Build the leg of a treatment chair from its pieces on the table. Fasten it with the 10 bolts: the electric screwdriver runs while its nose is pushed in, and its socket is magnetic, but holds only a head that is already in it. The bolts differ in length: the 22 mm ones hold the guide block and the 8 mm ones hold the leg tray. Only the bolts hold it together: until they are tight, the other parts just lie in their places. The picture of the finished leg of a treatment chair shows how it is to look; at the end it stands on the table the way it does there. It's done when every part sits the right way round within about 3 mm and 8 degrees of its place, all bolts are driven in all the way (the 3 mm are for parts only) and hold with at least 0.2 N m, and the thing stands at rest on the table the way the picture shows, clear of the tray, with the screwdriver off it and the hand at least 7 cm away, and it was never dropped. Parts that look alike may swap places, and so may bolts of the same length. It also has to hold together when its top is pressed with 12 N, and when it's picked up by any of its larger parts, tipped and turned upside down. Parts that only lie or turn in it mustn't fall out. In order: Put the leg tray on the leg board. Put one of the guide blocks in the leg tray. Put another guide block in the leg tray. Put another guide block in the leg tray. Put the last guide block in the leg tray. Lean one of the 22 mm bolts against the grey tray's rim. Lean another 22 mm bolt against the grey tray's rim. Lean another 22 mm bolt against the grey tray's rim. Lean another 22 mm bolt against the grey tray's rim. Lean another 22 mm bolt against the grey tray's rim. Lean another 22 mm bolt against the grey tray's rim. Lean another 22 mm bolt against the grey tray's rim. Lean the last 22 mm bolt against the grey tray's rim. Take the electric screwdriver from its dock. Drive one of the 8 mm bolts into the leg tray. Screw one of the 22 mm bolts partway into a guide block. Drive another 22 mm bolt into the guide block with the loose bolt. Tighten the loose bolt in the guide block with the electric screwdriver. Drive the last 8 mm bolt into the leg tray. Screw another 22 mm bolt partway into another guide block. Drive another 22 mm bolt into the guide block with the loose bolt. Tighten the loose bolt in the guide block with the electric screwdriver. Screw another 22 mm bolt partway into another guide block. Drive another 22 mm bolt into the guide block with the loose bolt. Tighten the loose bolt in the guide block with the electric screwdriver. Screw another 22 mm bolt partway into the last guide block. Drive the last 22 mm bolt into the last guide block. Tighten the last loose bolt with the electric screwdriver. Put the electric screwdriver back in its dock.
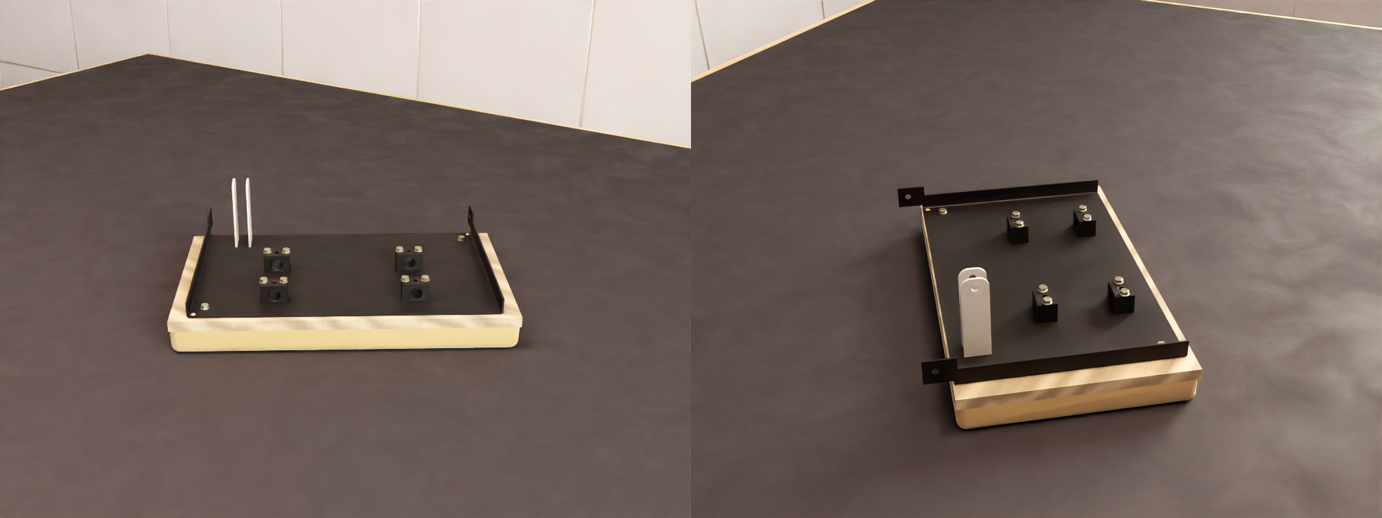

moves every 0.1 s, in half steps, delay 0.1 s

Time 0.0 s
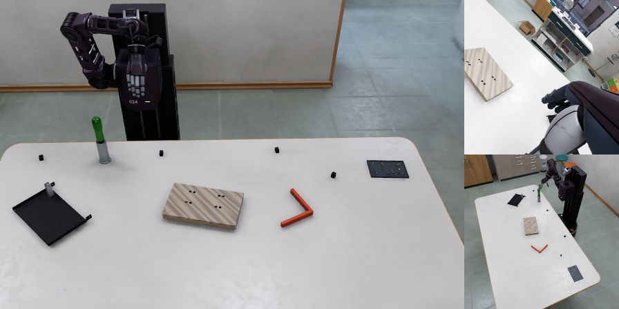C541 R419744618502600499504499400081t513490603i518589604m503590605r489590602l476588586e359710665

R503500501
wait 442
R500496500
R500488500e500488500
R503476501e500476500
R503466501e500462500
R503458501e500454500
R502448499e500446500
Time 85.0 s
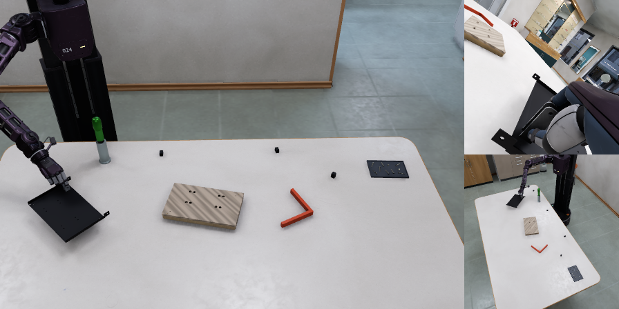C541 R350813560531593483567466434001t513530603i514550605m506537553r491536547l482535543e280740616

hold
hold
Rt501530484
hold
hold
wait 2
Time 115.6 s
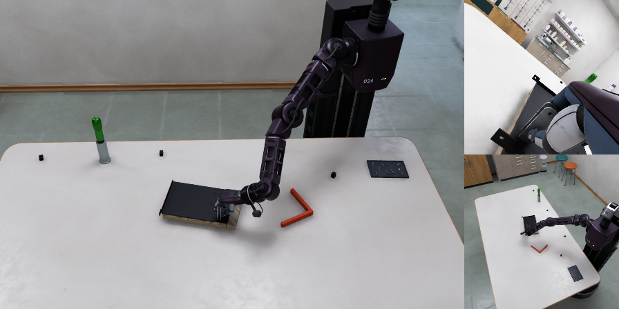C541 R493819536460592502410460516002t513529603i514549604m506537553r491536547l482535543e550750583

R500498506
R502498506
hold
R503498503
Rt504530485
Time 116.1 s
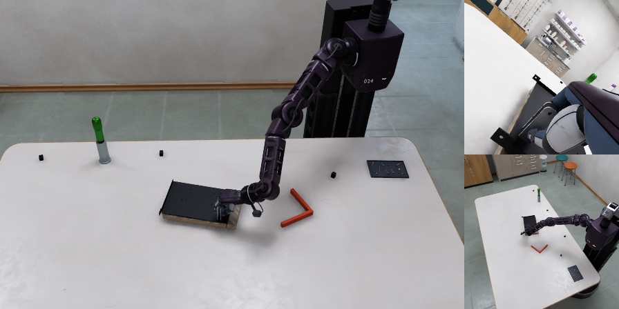C541 R493819536460592502410460516001t514529603i514549604m506537553r491536547l482535543e550750583

R503498501
hold
hold
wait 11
R501494504
R501490504
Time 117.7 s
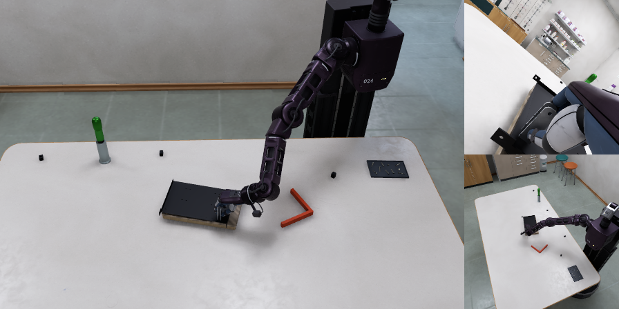C541 R493819536460592502410460516001t514529603i514550604m506537553r491536547l482535543e550750583

R501486504t503530484
R503486501
R503488501
hold
R501492504
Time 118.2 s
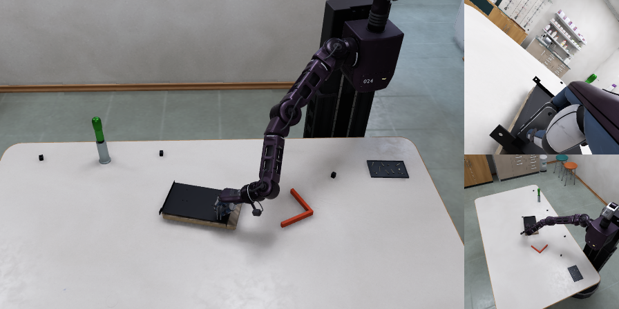C541 R493818536460592501409461516002t515529604i514549604m506537553r491536547l482535543e549748583

hold
hold
hold
hold
hold
Rt501530484
hold
Rt501530485
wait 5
Rt500530485
hold
hold
hold
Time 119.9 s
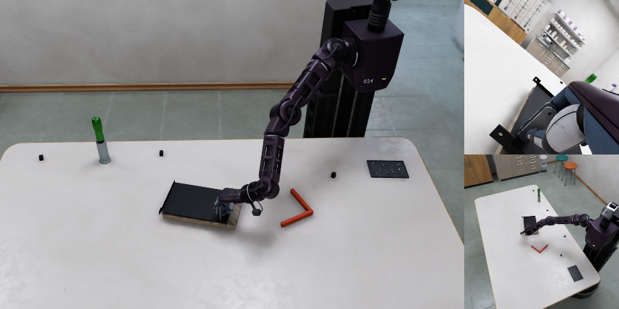C541 R493817536460592501409461516002t515529604i514549604m506537553r491536547l482535543e548748583

hold
hold
hold
hold
hold
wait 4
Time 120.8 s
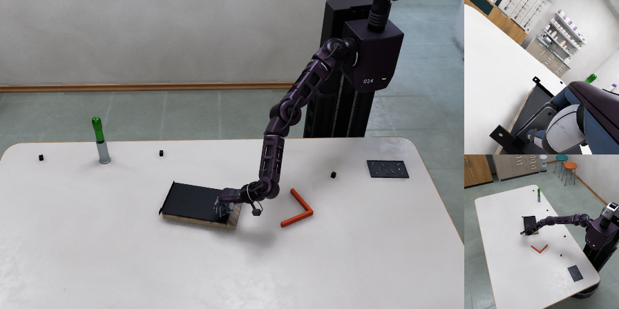C541 R493817536460592501409461516002t514529604i514549604m506537553r491536547l482535543e548748583

hold
R504494505e499494496
R503494507503498503500t500530485
R503494507
R502494510
Ri506470481
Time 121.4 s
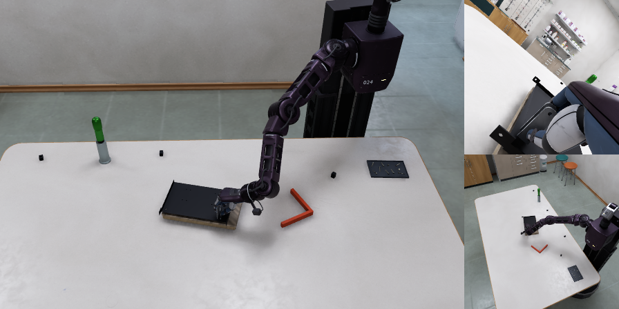C541 R493817536460592501409460515002t514529604i514549604m506537553r491536547l482535543e547746583

R502496506
R503498503
R503500503
R503500503
R503500501
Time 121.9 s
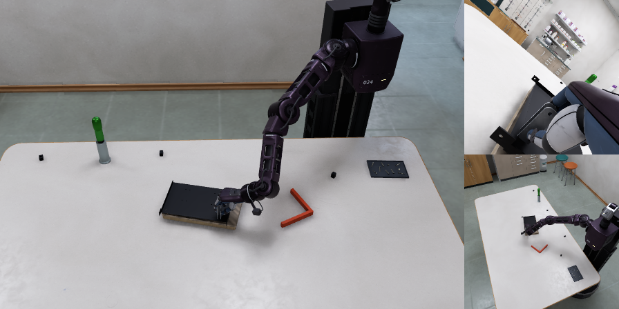C541 R493818537460592501409460515002t514529604i514549604m506537553r491536547l482535543e547747584

R503498503501498504500
hold
R504496505
R502496506
hold
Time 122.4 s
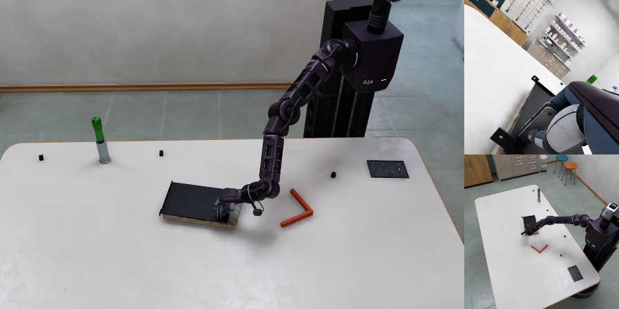C541 R493819537459591501410460514002t513529604i514549604m506537553r491536547l482535543e547747583

R500496504
R499496503
hold
R502496499
hold
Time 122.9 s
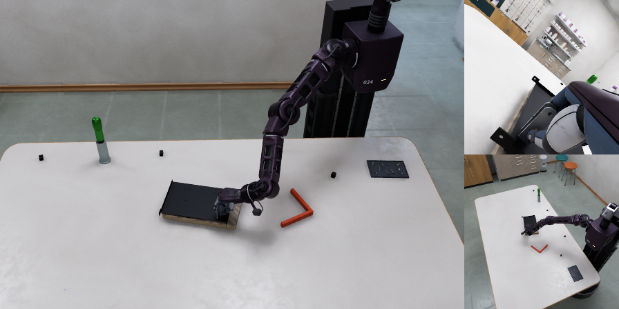C541 R493818537460591501410460514002t513529604i514549604m506537553r491536547l482535543e547747584

R504494500
R504494505
R504496505
R504498505503498501500
R503500503
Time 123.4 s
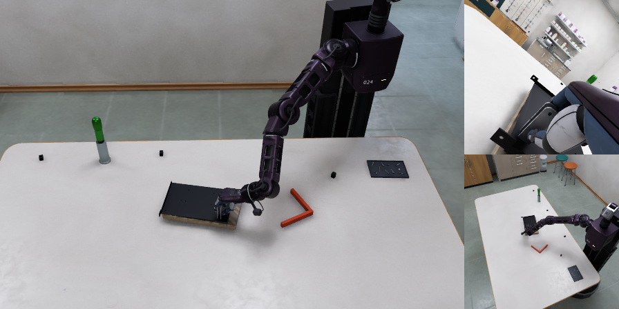C541 R493818537459591501410460514002t513529604i514549604m506537553r491536547l482535543e547747584

R501500504501500502500
R499500503501504504500
R499500503501506502500
R501500502501502502500
hold
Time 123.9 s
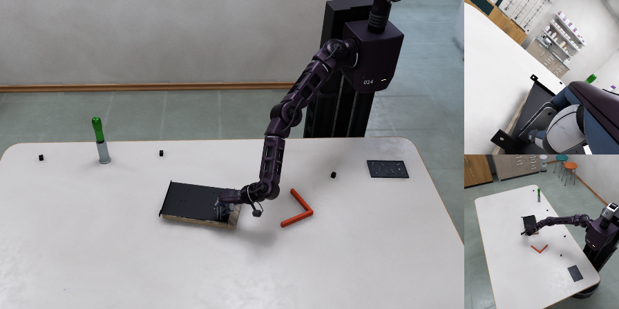C541 R493819537460592502410460516002t512529603i514549604m506537553r491536547l482535543e549749583

hold
R502498506501498502500
hold
Rt503530485
hold
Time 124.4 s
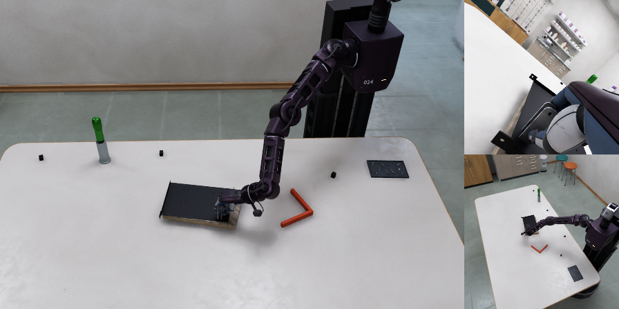C541 R493819537460592502410460514002t512529603i514549604m506537553r491536547l482535543e548748583

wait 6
R499496503
R500492504t504530485
R501488504
R501486504
R503486501
R503488501
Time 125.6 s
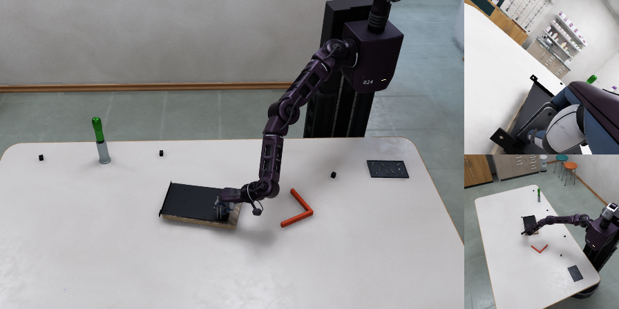C541 R493818537460592502409460514002t513529604i514549604m506537553r491536547l482535543e547747584

hold
Rt501530484
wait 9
R503494503501500504500
hold
hold
hold
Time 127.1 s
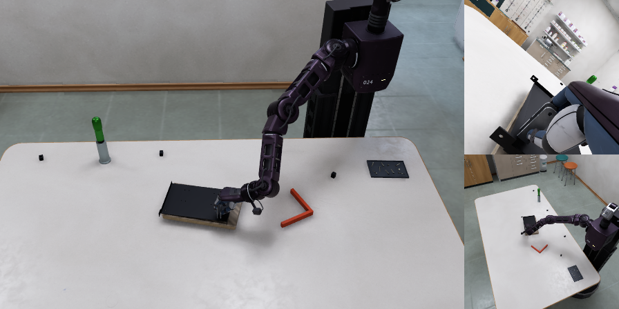C541 R493817537460591501410460515002t514529604i514549604m506537553r491536547l482535543e546746584

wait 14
R501494504503502503500
hold
R503496503503504503500
R503496503503504503500
R503496503503504503500
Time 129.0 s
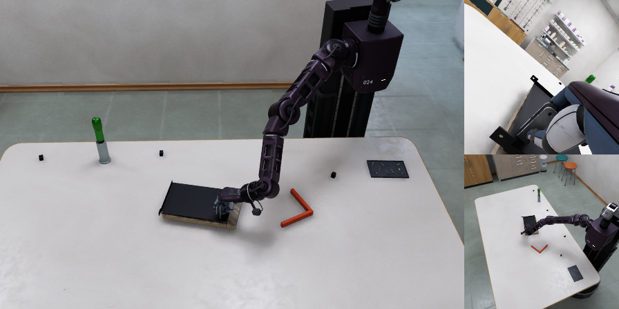C541 R493818537460591503410460516002t514529604i514549604m506537553r491536547l482535543e547747583

R503494501501504504500
R503496501
hold
R501498504
R501498504
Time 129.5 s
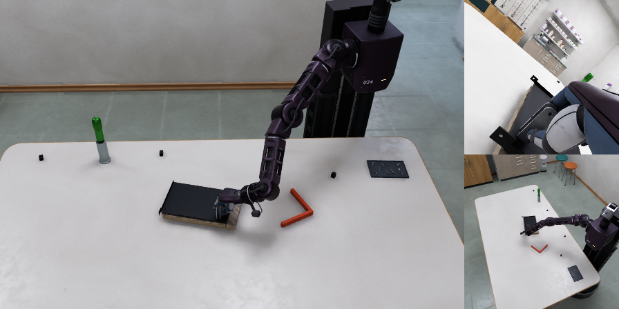C541 R493818537459591504410459518002t514529604i514549604m506537553r491536547l482535543e550749582

R503498503
R505498502t501530484
hold
R504498505
hold
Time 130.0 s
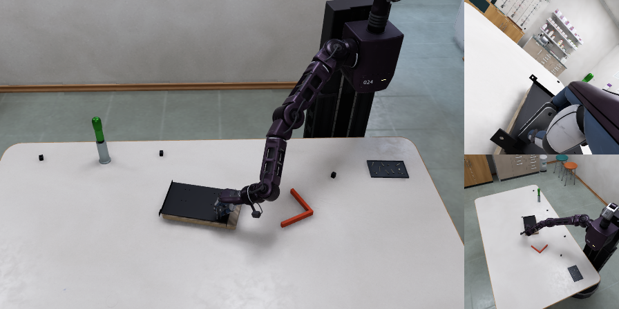C541 R493818536459591504410459518002t513529603i514549604m506537553r491536547l482535543e551750582

R503496507t502530485
R500496506
hold
R499496503
R500496500
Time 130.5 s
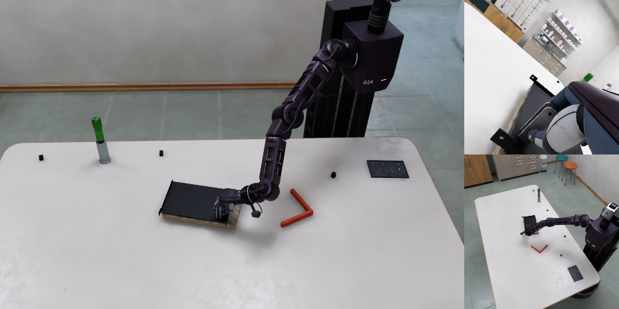C541 R493819537459591504411459518002t513529603i514549604m506537553r491536547l482535543e550750582

R502496499
R504496500
R506496504
hold
R504496505501498502500
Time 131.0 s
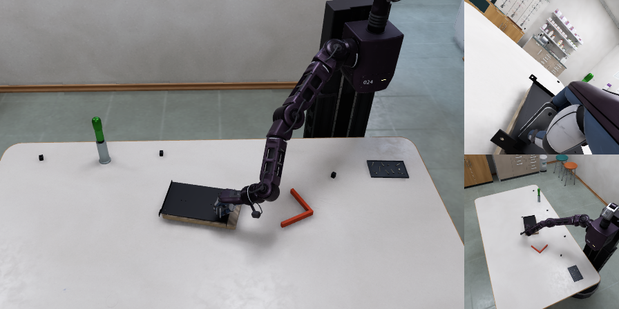C541 R493819537459591504410459518002t513529603i514549604m506537553r491536547l482535543e551750582

R502498506
Rt503530484
R501500504503502501500
R501500504503504501500
R501500504501504502500
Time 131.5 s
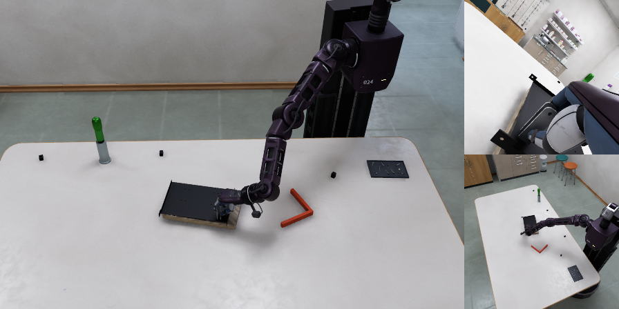C541 R493819537459591504410459517002t513529603i514549604m506537553r491536547l482535543e551750582

Rt503530485
R502500506501498502500
hold
hold
R500498504
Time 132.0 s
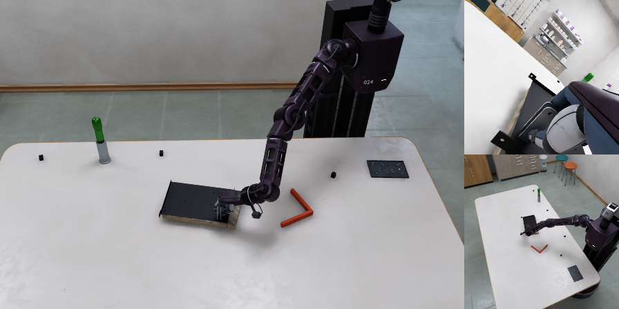C541 R493819537459591505410459517002t512529603i514549604m506537553r491536547l482535543e552751582

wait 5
Rt504530485
hold
hold
hold
R501496504
R501492504
R501488504
R501486504
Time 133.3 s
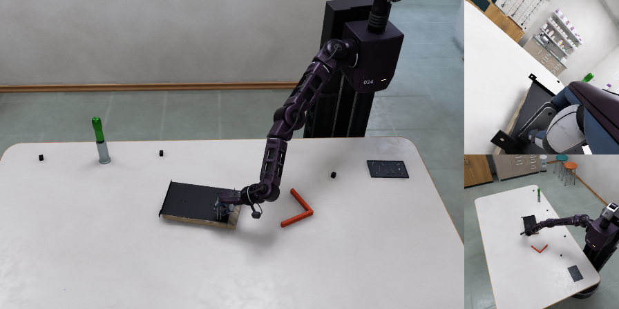C541 R493819537459591505410459517002t513529603i514549604m506537553r491536547l482535543e551751582

R501486504
R503488503
hold
hold
hold
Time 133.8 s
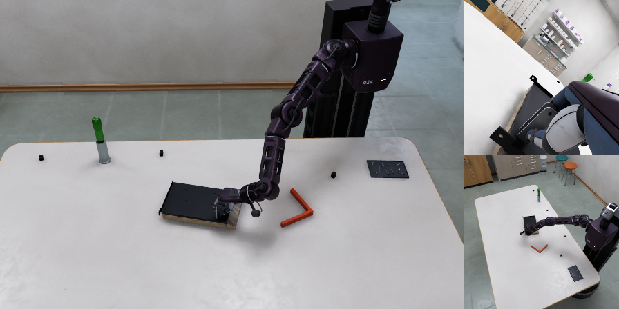C541 R493817537460591504410460518002t514529604i514549604m506537553r491536547l482535543e549749582

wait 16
Rt502530484
hold
hold
hold
hold
hold
hold
hold
Rt501530484
hold
hold
hold
R502494506
R502496506
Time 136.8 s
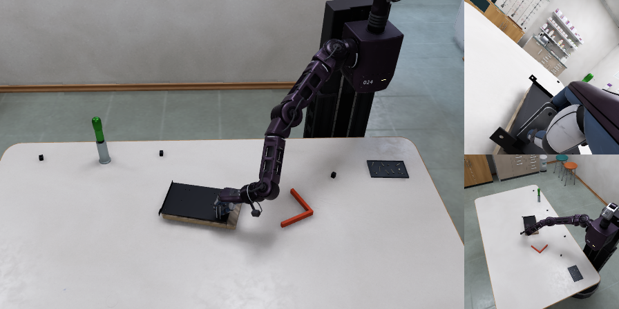C541 R493817537460591504410460518002t514529603i514549604m506537553r491536547l482535543e549749582

R502498506
hold
R503498503
R504498500
hold
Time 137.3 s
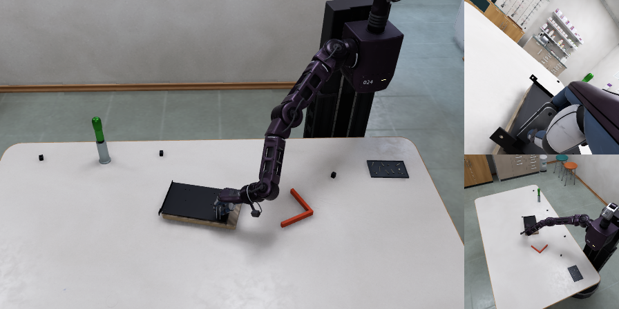C541 R493818537460591504410459518002t514529603i514549604m506537553r491536547l482535543e550749582

R505496502
R504496505
hold
R503496507
R500496506
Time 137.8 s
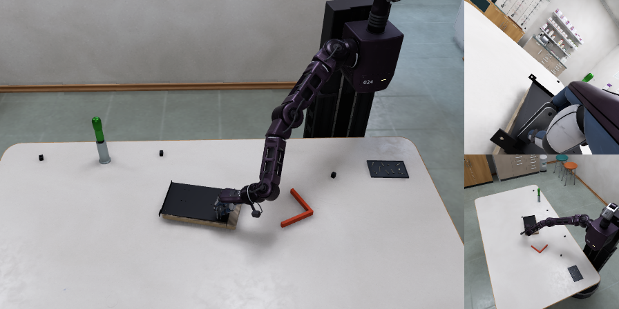C541 R493818537459591504410459517002t513529603i514549604m506537553r491536547l482535543e550750582

hold
R499496503t503530485
R500496500
hold
R504496500
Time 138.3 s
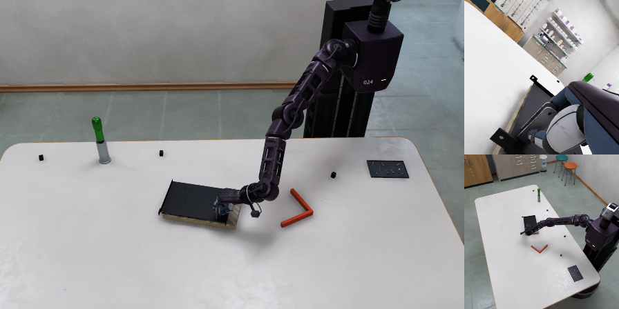C541 R492818537460591505410459518002t513529603i514549604m506537553r491536547l482535543e550750582

R506494504
Rt503530484
R504496505501498504500
R504498505
R503498503
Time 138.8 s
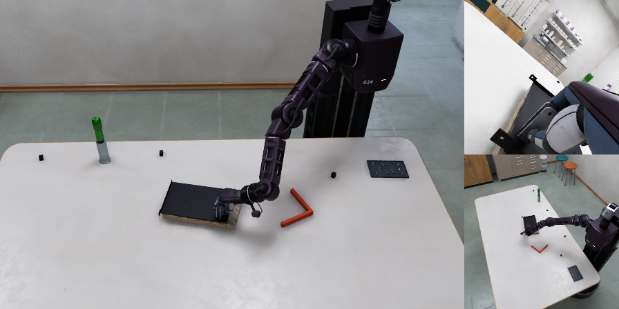C541 R493819537459591504410459517002t513529603i514549604m506537553r491536547l482535543e550750582

R501498502501502502500
R499500503501504502500t503530485
R501500504501504502500
R504498505501500502500
R504498505
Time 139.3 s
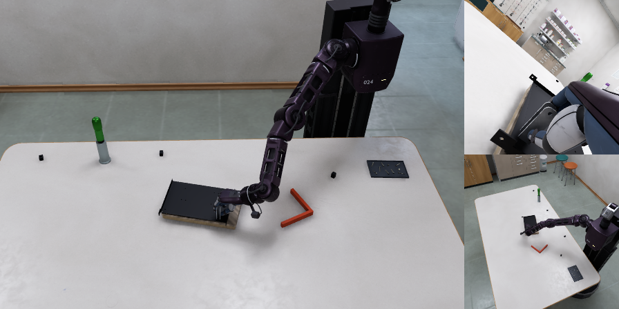C541 R493819537459591505411459518002t513529603i514549604m506537553r491536547l482535543e552751582

hold
hold
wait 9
R501496504t505530484
R501492504
R501488504
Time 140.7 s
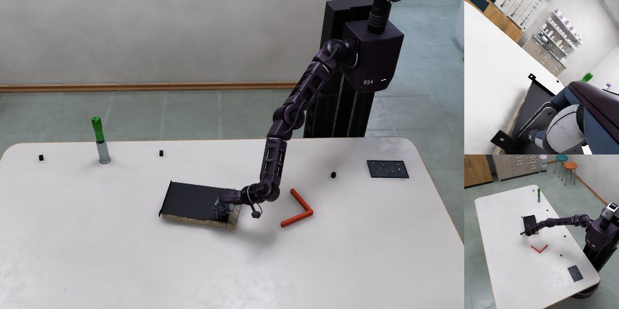C541 R493819537459591505411459518002t513529603i514549604m506537553r491536547l482535543e551751582

R501486504
R503486503
Rt503530484
hold
Rt502530484
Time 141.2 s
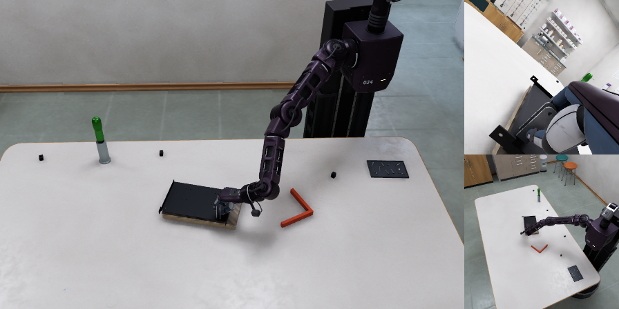C541 R493817537459591504410459518002t515529603i514549604m506537553r491536547l482535543e549748583

hold
hold
hold
hold
hold
Rt501530484
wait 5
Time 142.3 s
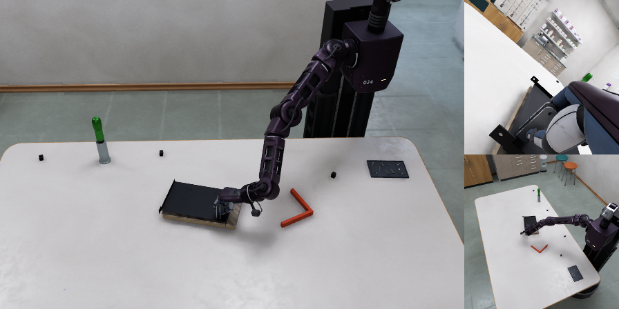C541 R493817537459591504410459518002t515529604i514549604m506537553r491536547l482535543e549748583

hold
Rt501530485
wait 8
Rt500530484
hold
hold
Rt501530485
hold
hold
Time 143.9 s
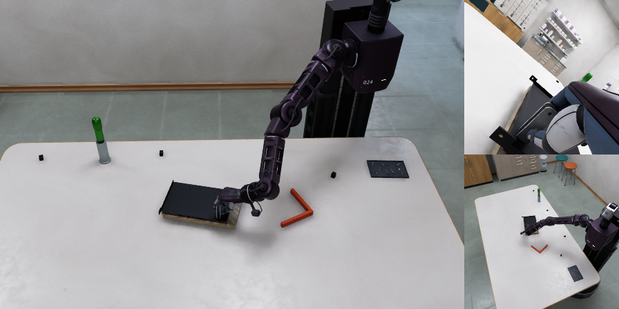C541 R493817537459591504410459518002t514529604i514549604m506537553r491536547l482535543e549748583

R503494503503498503500
hold
R503496503503496503500
R503496503503496503500
R504496505
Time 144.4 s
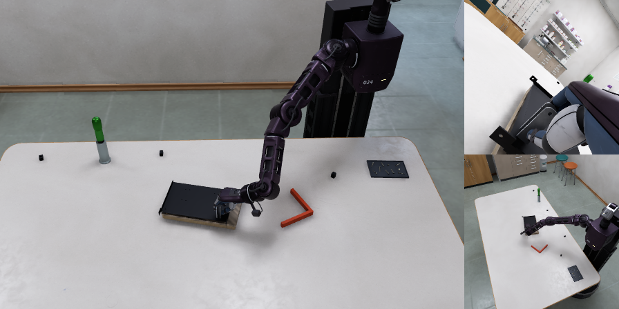C541 R493817537459591504410459517002t514529604i514549604m506537553r491536547l482535543e549748583

Re506498498
R502496506
R501496504503500503500
R503498503
R503498503
